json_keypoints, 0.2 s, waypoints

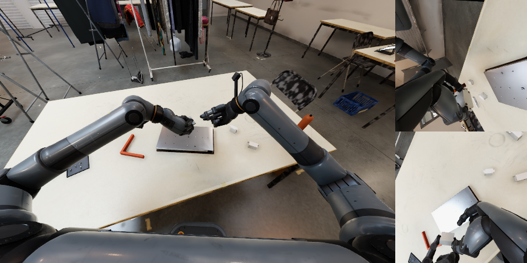R 524 -16 240, -10 93 -35, 39 -28 -88, 21, tips 17 20 123, 26 71 125, 6 44 75, -13 40 67. L 514 55 222, 72 -50 -48, 66 71 25, 16, tips 17 -24 123, 25 -68 125, 6 -45 64, -14 -43 57. Base. Camera 127 3 633, 64 2 -77, 4 -100 0
{"right": {"points": [535.9, -127.5, 281.5, 516.3, -9.7, 257.9, 532.3, -21.3, 222.1], "thumb": [16.9, 20.3, 123.5], "index": [25.7, 71.4, 124.7], "middle": [5.6, 44.0, 74.8], "ring": [-13.1, 40.2, 66.6]}, "left": {"points": [427.9, 115.6, 278.9, 526.3, 68.2, 226.2, 502.4, 42.5, 217.0], "thumb": [16.8, -23.7, 123.4], "index": [25.4, -67.9, 124.7], "middle": [5.6, -45.1, 63.6], "ring": [-13.5, -42.6, 56.6]}, "base": [0.0, 0.0, 0.000]}

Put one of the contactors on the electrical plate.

{"right": {"points": [536.6, -115.7, 277.1, 516.4, 1.9, 253.5, 532.4, -9.5, 217.8], "thumb": [17.4, 21.1, 123.6], "index": [26.0, 71.5, 124.8], "middle": [5.6, 44.0, 75.0], "ring": [-13.1, 40.2, 66.7]}, "left": {"points": [427.9, 115.6, 279.0, 521.3, 62.9, 224.3, 507.4, 47.9, 219.0], "thumb": [19.4, -36.0, 121.2], "index": [24.5, -55.6, 121.6], "middle": [5.6, -45.2, 63.7], "ring": [-13.4, -42.6, 56.6]}}
